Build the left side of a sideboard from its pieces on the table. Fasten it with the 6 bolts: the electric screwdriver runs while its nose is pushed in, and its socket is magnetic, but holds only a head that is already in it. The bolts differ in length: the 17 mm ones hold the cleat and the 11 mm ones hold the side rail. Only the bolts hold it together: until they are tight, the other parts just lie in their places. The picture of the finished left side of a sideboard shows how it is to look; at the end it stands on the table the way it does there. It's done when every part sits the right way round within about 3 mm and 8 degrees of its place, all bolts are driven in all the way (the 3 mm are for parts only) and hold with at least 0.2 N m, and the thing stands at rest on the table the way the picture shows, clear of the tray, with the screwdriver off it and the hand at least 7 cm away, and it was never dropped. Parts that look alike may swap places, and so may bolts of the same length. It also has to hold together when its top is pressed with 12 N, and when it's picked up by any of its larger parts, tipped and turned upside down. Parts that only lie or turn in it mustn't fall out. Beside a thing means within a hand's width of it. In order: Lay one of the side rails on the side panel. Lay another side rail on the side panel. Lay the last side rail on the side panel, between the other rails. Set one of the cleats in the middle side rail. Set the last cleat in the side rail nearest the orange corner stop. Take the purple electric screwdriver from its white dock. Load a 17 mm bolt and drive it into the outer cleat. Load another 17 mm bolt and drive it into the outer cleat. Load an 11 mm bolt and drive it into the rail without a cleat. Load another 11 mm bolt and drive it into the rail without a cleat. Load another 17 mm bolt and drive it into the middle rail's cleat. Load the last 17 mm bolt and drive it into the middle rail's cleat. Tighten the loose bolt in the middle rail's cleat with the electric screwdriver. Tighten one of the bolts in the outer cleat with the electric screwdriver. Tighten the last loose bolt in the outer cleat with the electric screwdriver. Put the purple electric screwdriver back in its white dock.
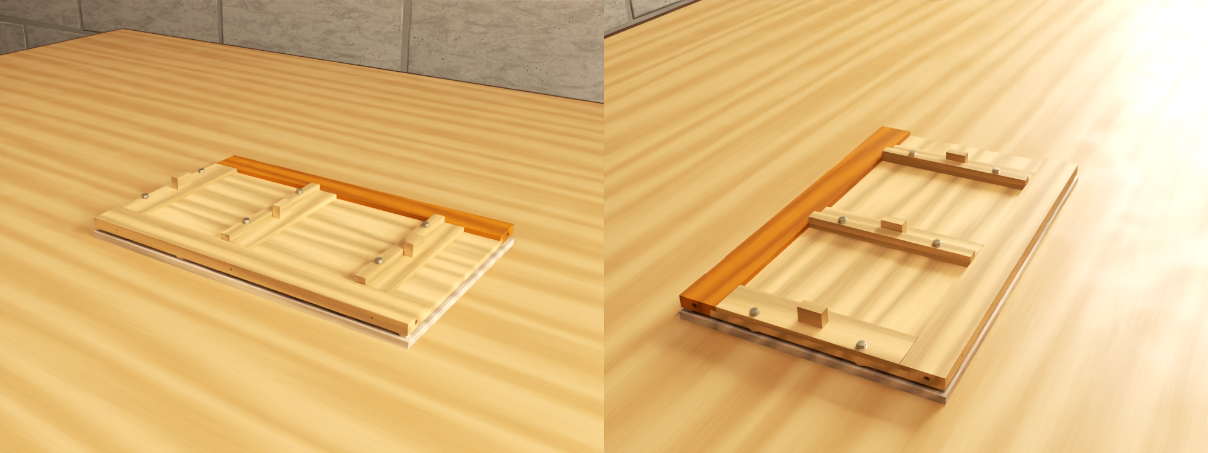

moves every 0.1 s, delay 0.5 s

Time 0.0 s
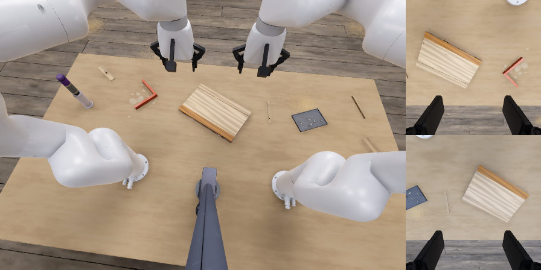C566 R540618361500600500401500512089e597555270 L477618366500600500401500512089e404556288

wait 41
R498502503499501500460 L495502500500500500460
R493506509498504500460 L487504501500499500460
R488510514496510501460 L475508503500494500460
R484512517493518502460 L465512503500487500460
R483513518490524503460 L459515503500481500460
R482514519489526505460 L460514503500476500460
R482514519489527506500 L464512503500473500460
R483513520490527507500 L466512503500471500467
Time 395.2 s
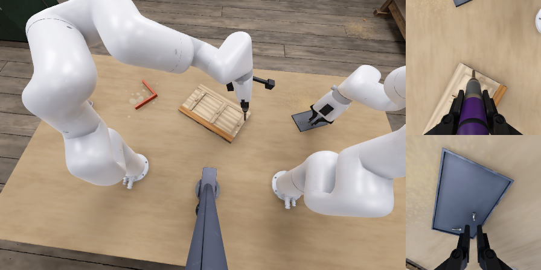C566 R626685349483598487562500421011e602556284 L538653355532595497488501401029e436556304

L494490503500499496500
L497485501500500498500
L502479502499500499500
L508469507499500496500
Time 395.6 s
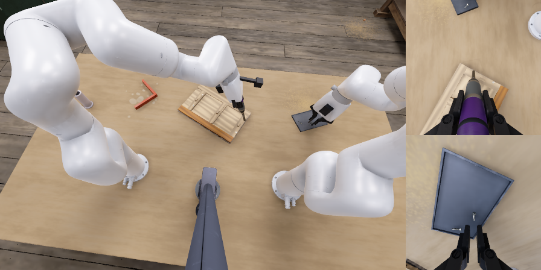C566 R626685349483598487562500421011e602556284 L533654355543590495487500401029e431555303

L513463514499500493500
L517463520499500491500
L520467523499500490500
L522470524499500490500
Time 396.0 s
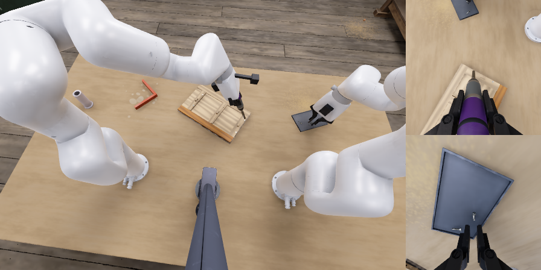C566 R626685349483598487562500421011e602556284 L532649356547588495488500401029e427554301

L522472525499500489500
L522472526499500489500
L523473526499500489500
L524473527499500490500
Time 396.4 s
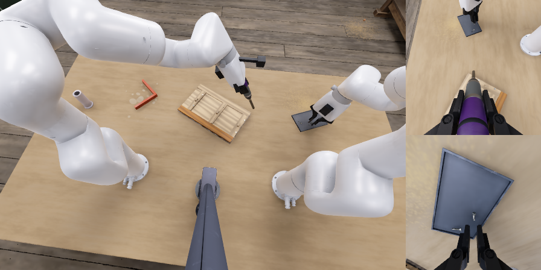C566 R626685349483598487562500421011e602556284 L538634363556582493488500401029e427554302

L525476525499500491500
L526482522
L524491516
L519500509500500499500e519507506
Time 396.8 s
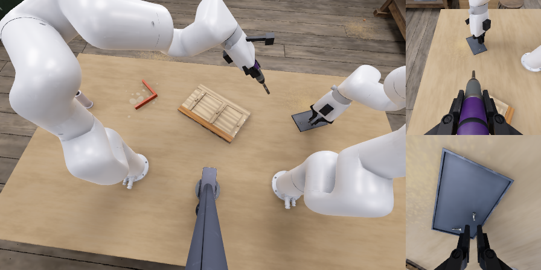C566 R626685349483598487562500421011e602556284 L548623373568573492488500401029e434556306

L513505503
L509507499
L506505499
hold
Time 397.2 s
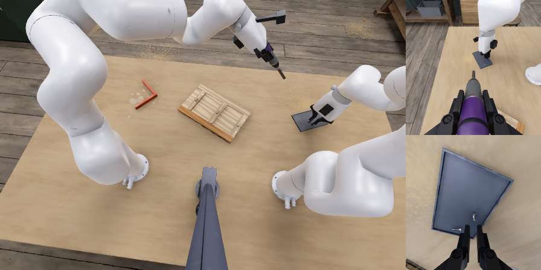C566 R626685349483598487562500421011e602556284 L558616382573568491488500401029e442559312

hold
L499499500500500499500
hold
hold
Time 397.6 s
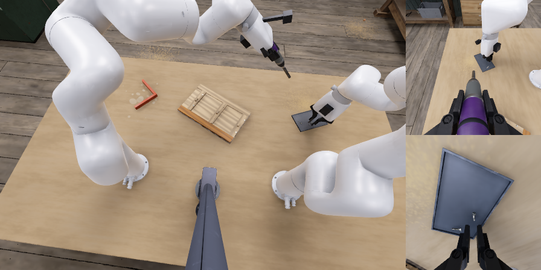C566 R626685349483598487562500421011e602556284 L562618383573567491488500401029e447560312

L500498500
hold
hold
hold
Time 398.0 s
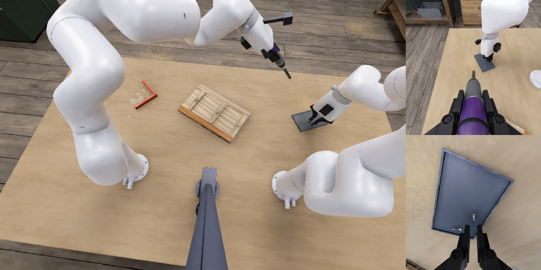C566 R626685349483598487562500421011e602556284 L562619383574567491488500401029e446560312

hold
hold
hold
hold
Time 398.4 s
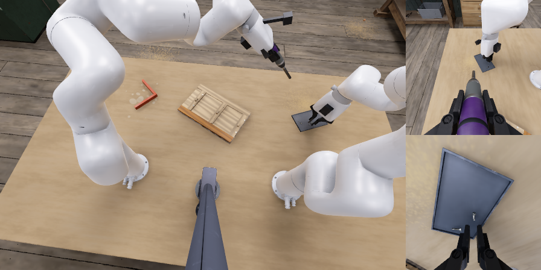C566 R626685349483598487562500421011e602556284 L562619383574567491488500401029e446560312

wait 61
R500501500500501500500
R500506500500503500500
R500511500500504500500
R499511499500503500500
R499509501
R500506500
R501504500
hold
hold
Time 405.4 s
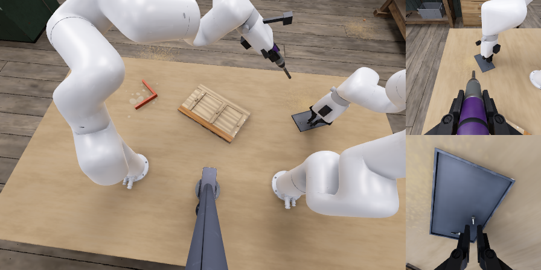C566 R626689349482598488558500419011e607558283 L562619383574567491488500401029e446560312

R500500500500500500497
R500500500500500500505
hold
hold
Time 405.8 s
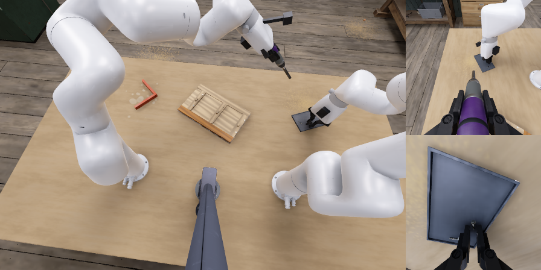C566 R626690349483598488558500419011e610559283 L562619383574567491488500401029e446560312

hold
R500501500
hold
R500502500
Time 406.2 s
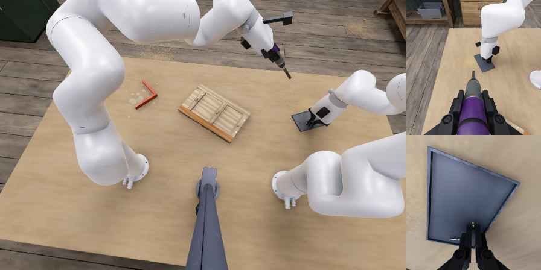C566 R626690349483598488558500419006e610559283 L562619383574567491488500401029e446560312

R500501500
hold
hold
hold
hold
